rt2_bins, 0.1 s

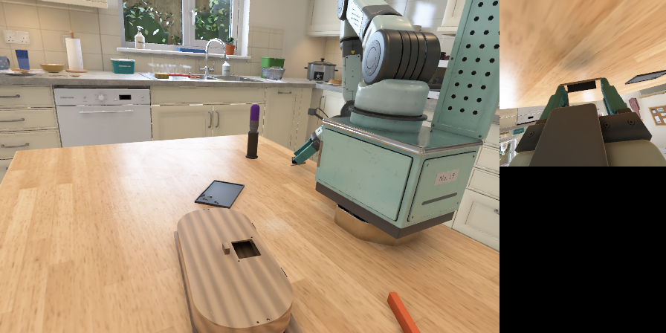R -40 -360 52, 56 -37 -74, 60 80 6, 66. Camera 606 414 370, -47 -81 -35, -87 48 7

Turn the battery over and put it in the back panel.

0 129 128 130 147 147 138 82
